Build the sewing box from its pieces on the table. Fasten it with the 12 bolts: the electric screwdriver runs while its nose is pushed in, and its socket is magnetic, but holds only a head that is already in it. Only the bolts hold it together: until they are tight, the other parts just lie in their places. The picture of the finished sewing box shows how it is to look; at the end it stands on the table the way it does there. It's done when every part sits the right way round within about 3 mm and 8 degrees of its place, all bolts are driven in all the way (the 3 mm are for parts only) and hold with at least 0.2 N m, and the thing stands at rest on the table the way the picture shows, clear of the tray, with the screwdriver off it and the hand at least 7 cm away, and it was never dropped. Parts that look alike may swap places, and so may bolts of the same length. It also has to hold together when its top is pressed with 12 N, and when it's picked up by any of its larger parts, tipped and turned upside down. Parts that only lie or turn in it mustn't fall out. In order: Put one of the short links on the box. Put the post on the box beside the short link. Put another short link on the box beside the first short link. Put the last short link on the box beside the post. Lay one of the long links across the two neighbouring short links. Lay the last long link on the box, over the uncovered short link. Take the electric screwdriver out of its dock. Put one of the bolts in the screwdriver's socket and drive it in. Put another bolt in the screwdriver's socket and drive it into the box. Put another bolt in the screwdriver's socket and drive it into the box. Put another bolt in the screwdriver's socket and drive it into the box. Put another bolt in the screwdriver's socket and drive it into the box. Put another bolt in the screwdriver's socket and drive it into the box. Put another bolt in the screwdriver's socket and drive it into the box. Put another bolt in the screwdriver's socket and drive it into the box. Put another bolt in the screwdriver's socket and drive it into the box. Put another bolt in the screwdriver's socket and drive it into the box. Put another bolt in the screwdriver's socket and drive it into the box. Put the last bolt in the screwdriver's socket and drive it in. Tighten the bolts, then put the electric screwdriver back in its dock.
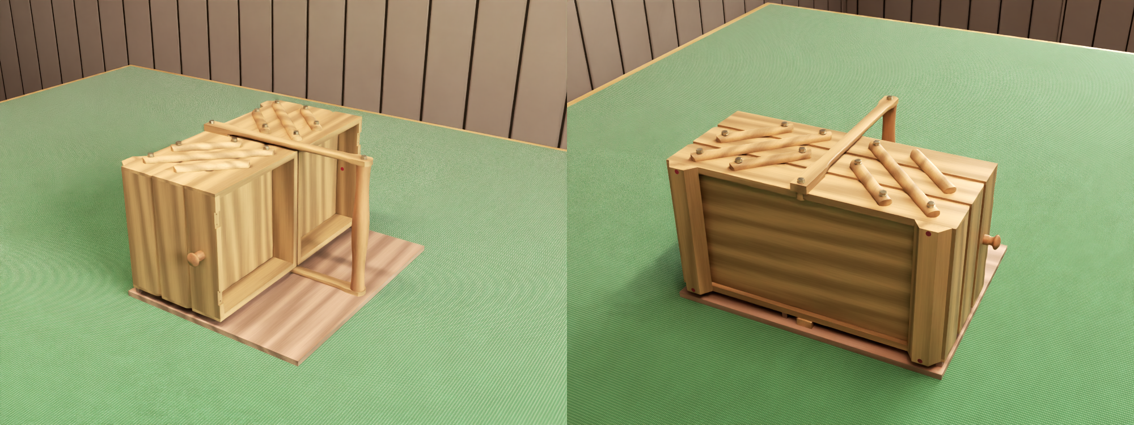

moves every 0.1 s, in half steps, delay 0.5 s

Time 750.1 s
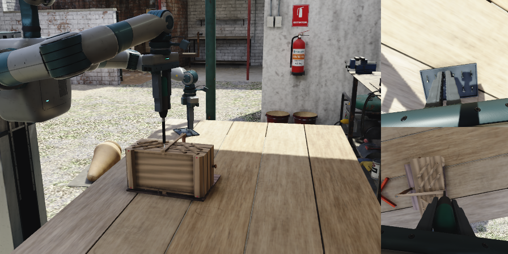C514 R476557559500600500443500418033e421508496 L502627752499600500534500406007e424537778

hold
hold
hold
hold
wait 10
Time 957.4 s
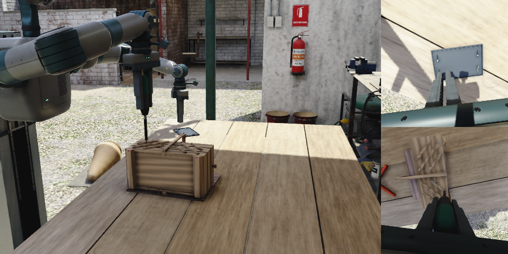C514 R461557568500600500443500418033e419505494 L489622758499600498534499406007e412530784

hold
hold
hold
hold
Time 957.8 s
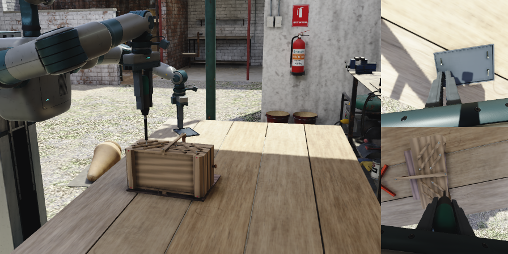C514 R461557567500600500443500418033e419505494 L489627759500600500533500406007e412531784

hold
hold
hold
hold
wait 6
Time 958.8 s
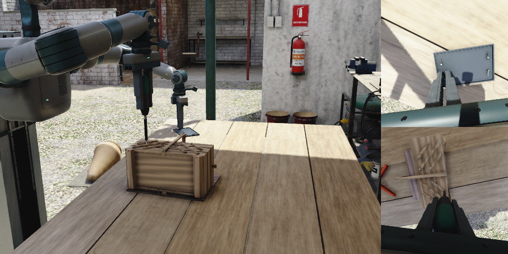C514 R461557567500600500443500418033e419505494 L489627759500600500533500406007e412531784

hold
hold
hold
hold
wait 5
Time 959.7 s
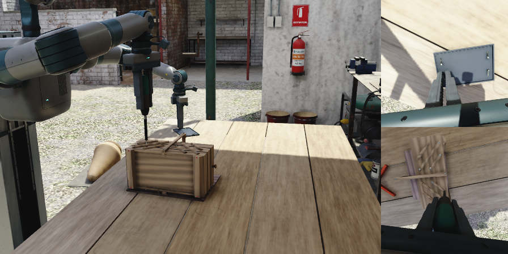C514 R461557567500600500443500418033e419505494 L489627759500600500533500406007e412531784

hold
hold
hold
hold
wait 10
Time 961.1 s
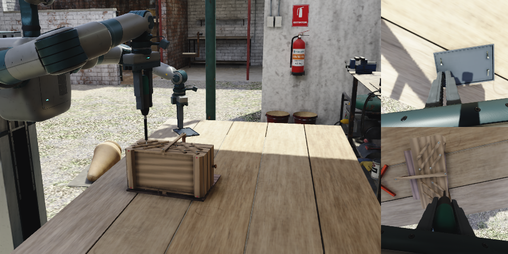C514 R461557567500600500443500418033e419505494 L489627759500600500533500406007e412531784

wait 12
R496498498 L499498497502500501500
R495502502 L503506495
R492506503 L504512491
R491508505 L504512491
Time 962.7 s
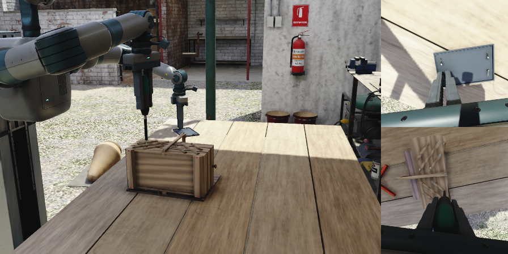C514 R461557567500600500443500418033e419505494 L489627759500600500533500406007e412531784

R491508505
L501502494
L499500493
R496498498 L501502489
L501502489
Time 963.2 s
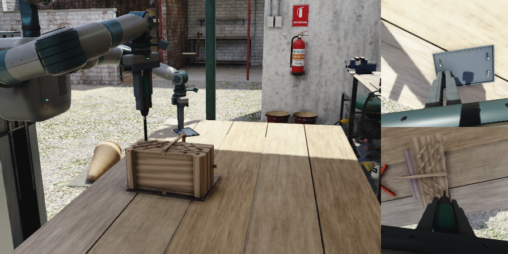C514 R460558568500600500443500418033e419505494 L490629759499600501533501406007e414532783

L502502487
L501500489
L500492491
L499486497
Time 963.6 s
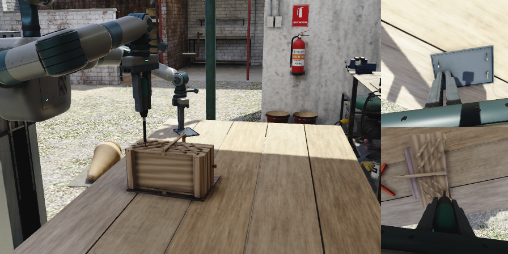C514 R460559568500600500443500418033e420506495 L490629758499600501533501406007e414533783

L496482503
L495484511
L490490515
L492494516
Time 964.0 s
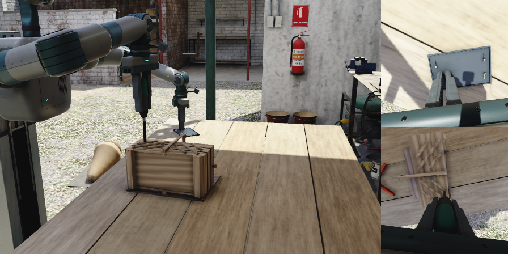C514 R460559568500600500443500418033e419506494 L491629756499600501533501406007e415534783

L492498512
L496498505
hold
hold
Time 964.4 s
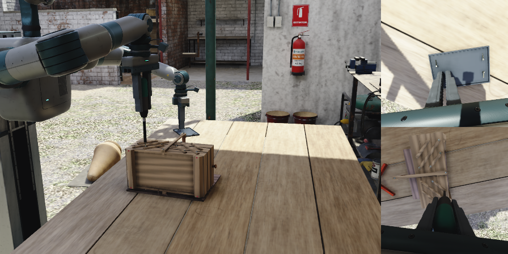C514 R460559568500600500443500418033e419506494 L490627758499600501533501406007e414533783

hold
hold
hold
hold
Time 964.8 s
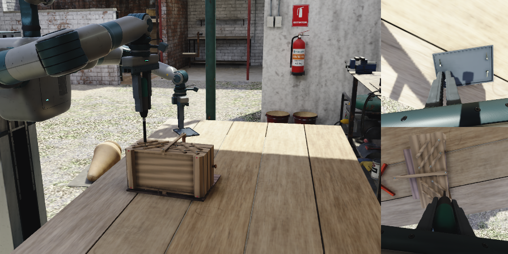C514 R460559568500600500443500418033e419506494 L490627759499600501533501406007e413532783

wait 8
R496498498
R496500498
R496504498
R498506499
hold
R496504498
R496502498
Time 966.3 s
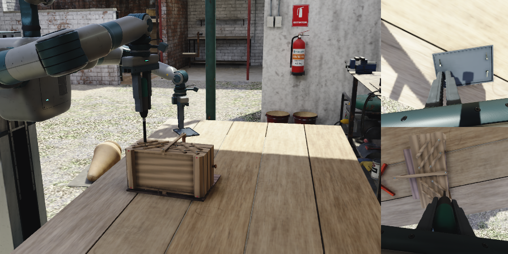C514 R460559568500600500443500418033e419506494 L490627759499600501533501406007e413532783

R496504498
hold
R498504499
R498504499
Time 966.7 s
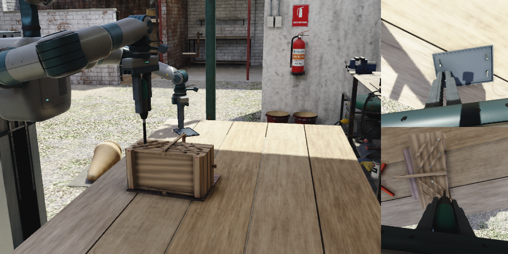C514 R460561568500600500443500418033e420507494 L490627759499600501533501406007e413532783

hold
R496502498
hold
hold
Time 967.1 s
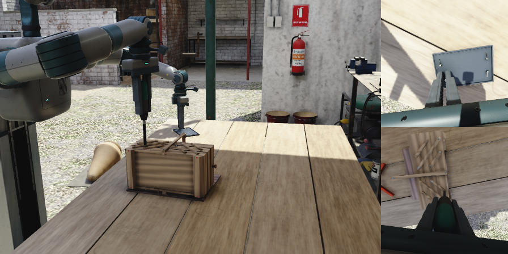C514 R460562568500600500443500418033e420507494 L490627759499600501533501406007e413532783

hold
hold
hold
Re516554508
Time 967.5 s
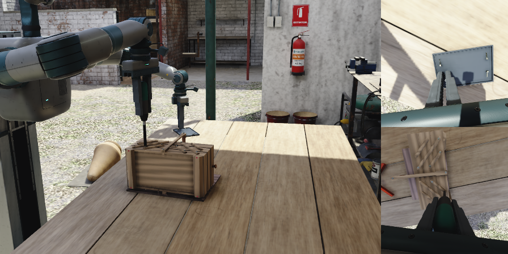C514 R460562568500600500443501418033e420508494 L490627759499600501533501406007e413532783

hold
hold
hold
hold
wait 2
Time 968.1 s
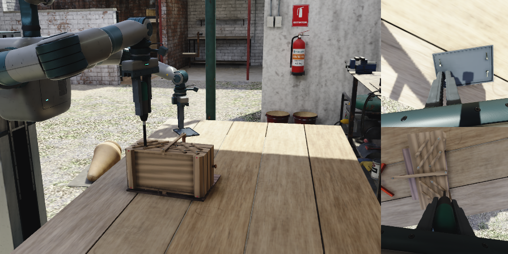C514 R460562568501600500443501418033e421513494 L490627759499600501533501406007e413532783

hold
hold
hold
hold
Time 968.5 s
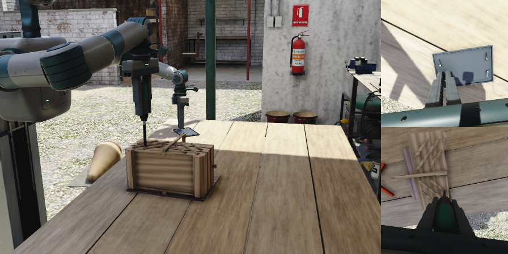C514 R460562568500600501443501418033e421514494 L490627759499600501533501406007e413532783

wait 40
L498498499500498500500
L496500498500492500500
L496504498500488500500
L496512498500488500500
L496516498500492500500
L496514498
hold
hold
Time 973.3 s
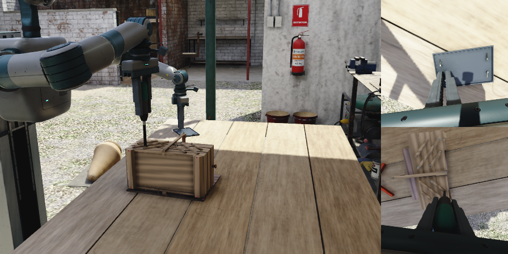C514 R460562568500600501443501418033e421514495 L489628759499600500536501407007e413532783

L498498499
hold
hold
hold
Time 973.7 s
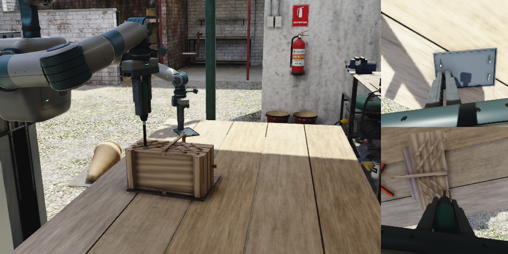C514 R460562568500600500443501418033e421514495 L489630759499600500540501408007e414533783

R498502499
R498504499
hold
R498506499
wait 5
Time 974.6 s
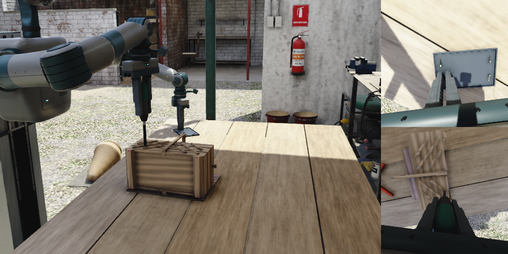C514 R460563568500600500443501418033e421514495 L489630759499600500540501408007e414533783

hold
Re505518503
R496504498
hold
